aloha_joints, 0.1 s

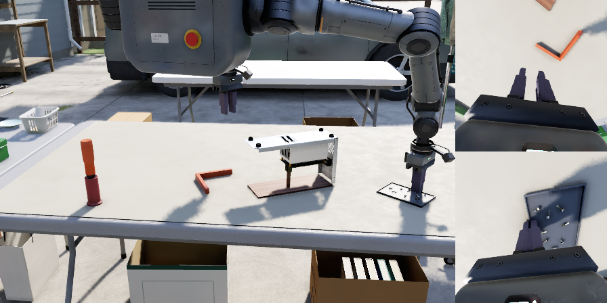R joints 63 78 -113 77 -40 4 26, 311 -626 16, 1 -1 -100, -91 41 -2, 3. L joints 103 3 -113 126 -64 -2 -90, 268 2 226, 0 0 -100, -87 50 0, 24. Torso joints 486. Base. Camera -1110 -580 642, 86 37 -36, 39 -92 -2
[1.801, 0.059, -1.965, 2.204, -1.124, -0.035, -1.570, 0.25, 1.091, 1.366, -1.964, 1.337, -0.695, 0.075, 0.455, 0.03, 0.486, 0.000, 0.000, 0.000]

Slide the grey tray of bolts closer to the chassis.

[1.800, 0.061, -1.966, 2.212, -1.125, -0.037, -1.565, 0.25, 1.070, 1.407, -1.969, 1.425, -0.678, 0.036, 0.471, 0.00, 0.486, 0.000, 0.000, 0.000]
